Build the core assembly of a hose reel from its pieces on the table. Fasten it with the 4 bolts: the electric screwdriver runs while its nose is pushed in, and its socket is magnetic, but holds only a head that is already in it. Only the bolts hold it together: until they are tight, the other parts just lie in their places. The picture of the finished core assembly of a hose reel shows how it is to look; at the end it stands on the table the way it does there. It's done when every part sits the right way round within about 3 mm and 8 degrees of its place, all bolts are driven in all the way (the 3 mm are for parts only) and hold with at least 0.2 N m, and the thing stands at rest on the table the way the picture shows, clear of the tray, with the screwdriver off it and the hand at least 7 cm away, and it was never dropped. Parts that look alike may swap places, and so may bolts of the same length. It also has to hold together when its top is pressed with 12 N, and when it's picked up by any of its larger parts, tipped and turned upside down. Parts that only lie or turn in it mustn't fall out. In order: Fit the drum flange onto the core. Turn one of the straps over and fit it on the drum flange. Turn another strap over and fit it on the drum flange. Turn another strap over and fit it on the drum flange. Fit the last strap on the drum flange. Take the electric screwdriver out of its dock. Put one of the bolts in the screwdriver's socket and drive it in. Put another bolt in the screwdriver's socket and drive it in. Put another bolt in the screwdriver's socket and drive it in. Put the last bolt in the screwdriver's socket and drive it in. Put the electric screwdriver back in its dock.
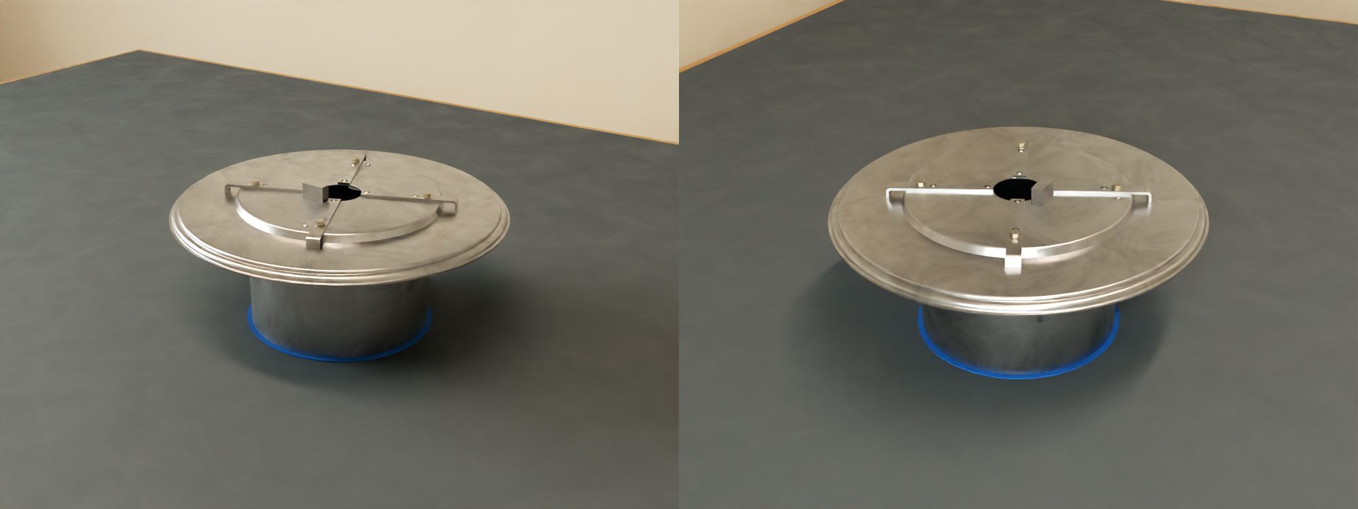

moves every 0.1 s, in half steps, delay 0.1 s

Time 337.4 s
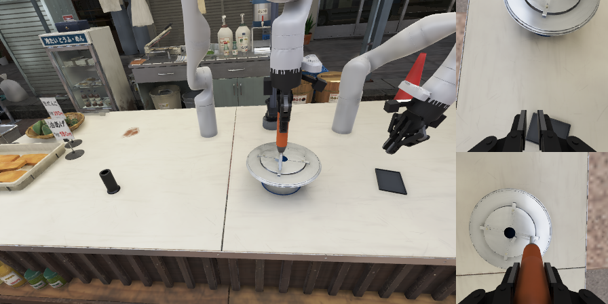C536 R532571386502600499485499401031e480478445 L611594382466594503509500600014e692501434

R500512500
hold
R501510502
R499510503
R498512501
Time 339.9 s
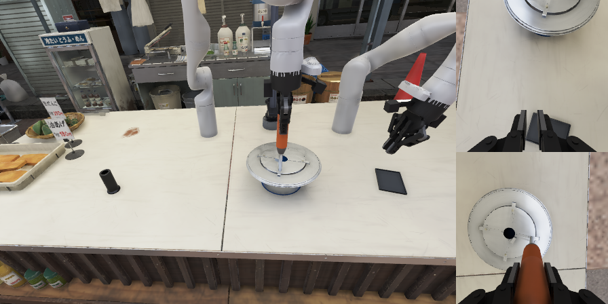C536 R533572386502600499485499401031e480478445 L611594382466594503509500600014e692501434

R500512500
hold
hold
R497512499
hold
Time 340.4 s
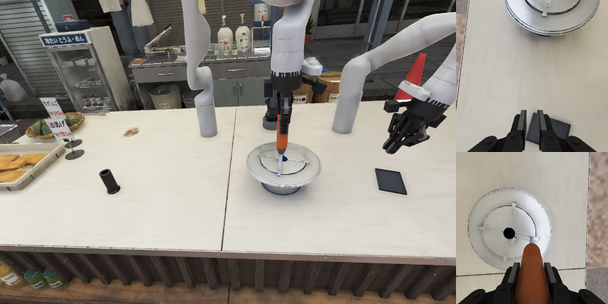C536 R533573386502600499486499401031e480478445 L611594382466594503509500600014e692501434

hold
hold
hold
hold
hold
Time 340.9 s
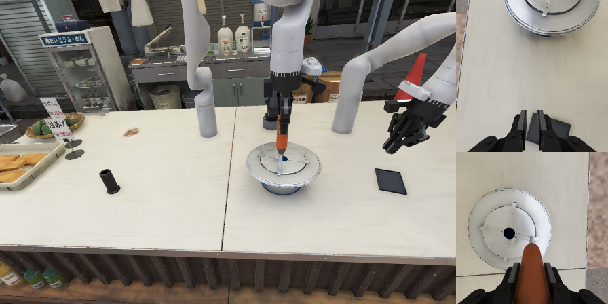C536 R533573386502600499485499401031e480478445 L611594382466594503509500600014e692501434

hold
hold
hold
hold
hold
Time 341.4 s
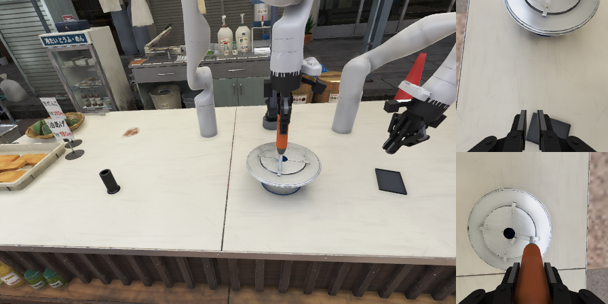C536 R533573386502600499485499401031e480478445 L611594382466594503509500600014e692501434

hold
hold
hold
hold
hold
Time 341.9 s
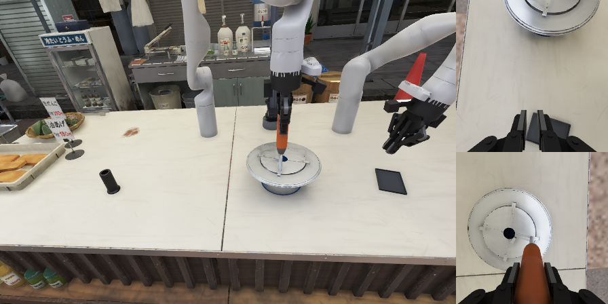C536 R533573386502600499485499401031e480478445 L611594382466594503509500600014e692501434

hold
hold
hold
hold
hold
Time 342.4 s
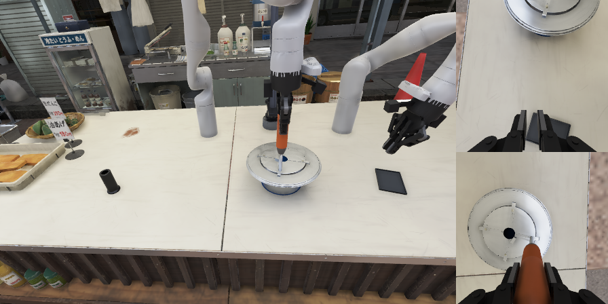C536 R533573386502600499485499401031e480478445 L611594382466594503509500600014e692501434

hold
hold
hold
hold
hold
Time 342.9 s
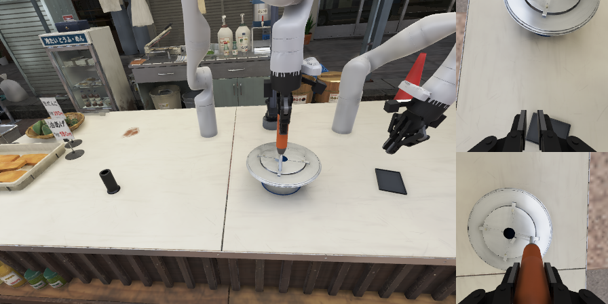C536 R533573386502600499485499401031e480478445 L611594382466594503509500600014e692501434

hold
hold
hold
hold
hold
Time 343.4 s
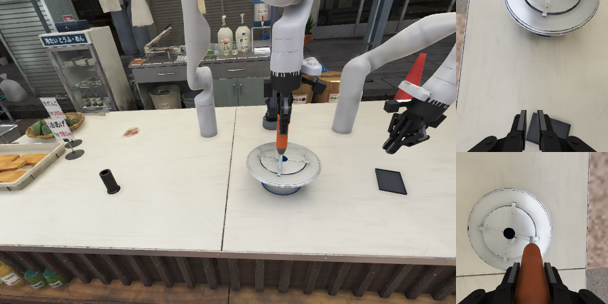C536 R533573386502600499485499401031e480478445 L611594382466594503509500600014e692501434

hold
hold
hold
hold
hold
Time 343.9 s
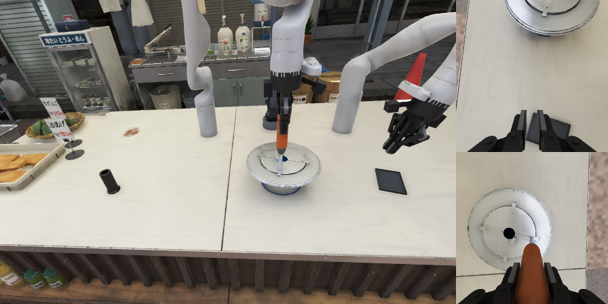C536 R533573386502600499485499401031e480478445 L611594382466594503509500600014e692501434

hold
hold
hold
hold
hold
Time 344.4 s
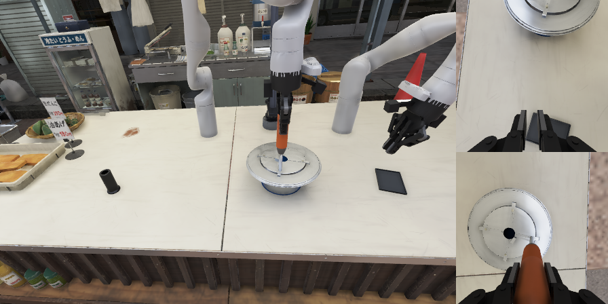C536 R533573386502600499485499401031e480478445 L611594382466594503509500600014e692501434

hold
hold
hold
hold
hold
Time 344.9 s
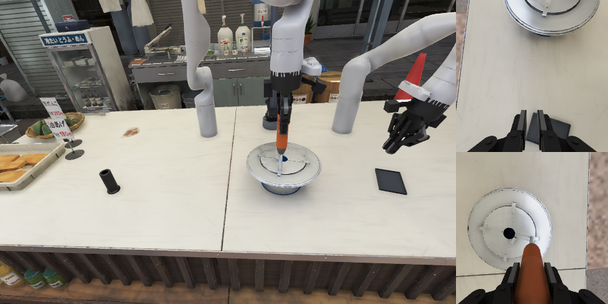C536 R533573386502600499485499401031e480478445 L611594382466594503509500600014e692501434

hold
hold
hold
hold
hold
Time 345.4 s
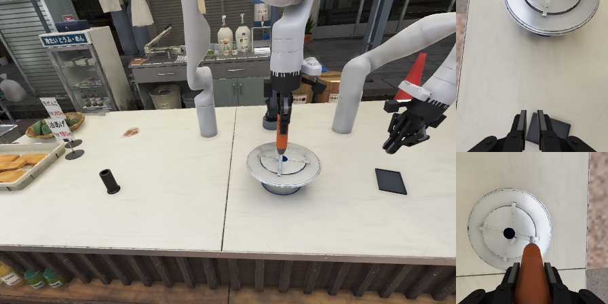C536 R533573386502600499485499401031e480478445 L611594382466594503509500600014e692501434

hold
hold
hold
hold
hold
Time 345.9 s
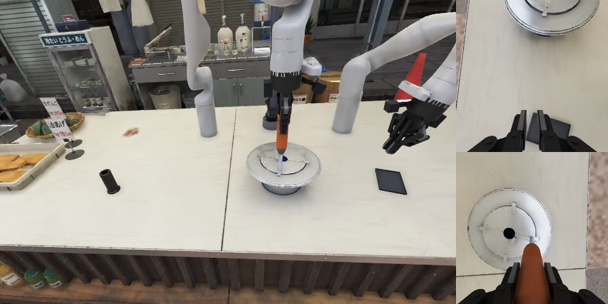C536 R533573386502600499485499401031e480478445 L611594382466594503509500600014e692501434

hold
hold
hold
hold
hold
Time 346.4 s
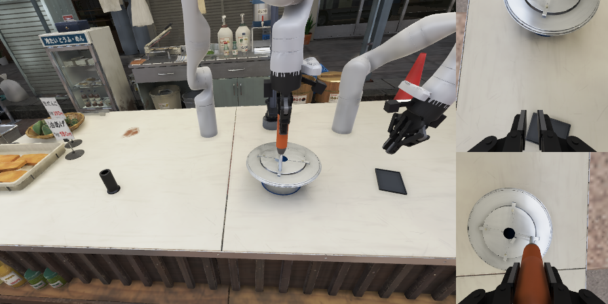C536 R533573386502600499485499401031e480478445 L611594382466594503509500600014e692501434

hold
hold
hold
hold
hold
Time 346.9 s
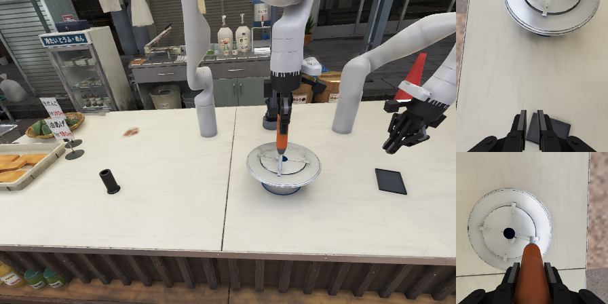C536 R533573386502600499485499401031e480478445 L611594382466594503509500600014e692501434

hold
hold
hold
hold
hold
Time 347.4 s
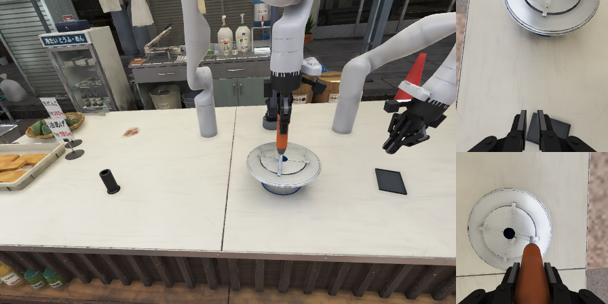C536 R533573386502600499485499401031e480478445 L611594382466594503509500600014e692501434

hold
hold
hold
hold
R500510500
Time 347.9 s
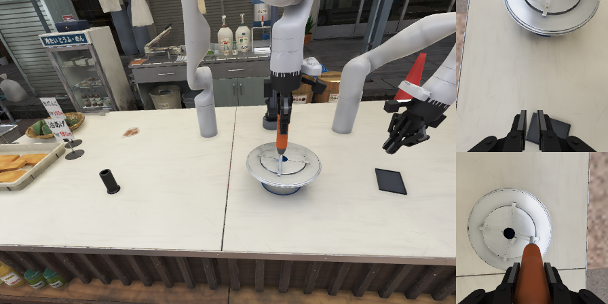C536 R533573386502600499485499401031e480478445 L611594382466594503509500600014e692501434

R500504500
R498494501
R494486501
R487476501500504500500
R467468503501508502500
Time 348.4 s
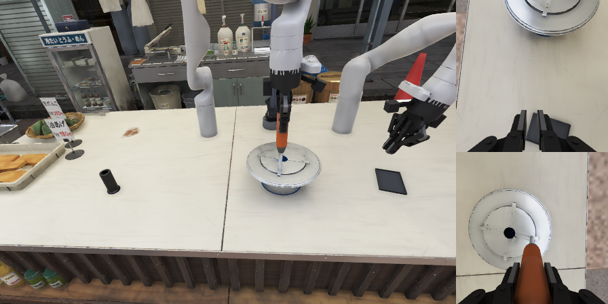C536 R532571386503600498485499401031e480478445 L611595382466594503509500600014e692501434

R441476506501516502500
R416488506500522500500
R403490504500524500500
R402492505500524500500
R397498510501526502500
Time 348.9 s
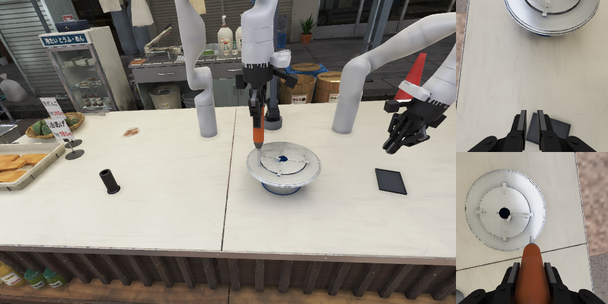C536 R513567387502600498469499405031e472473453 L611595382466594503509500600014e692501434

R398500511501526502500
R400496510500526500500
R403494511500526500500
R400496510501526502500
R399500513501526502500
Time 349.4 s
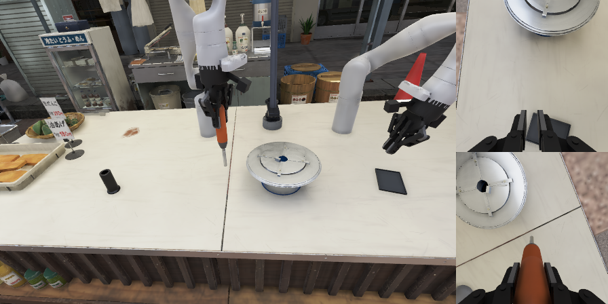C536 R486567390501600498447499415031e463468463 L611595382466594503509500600014e692501434

R398502511500526500500
R403500511500526500500
R404496508501526502500
R405498510501526502500
R404500513500526500500
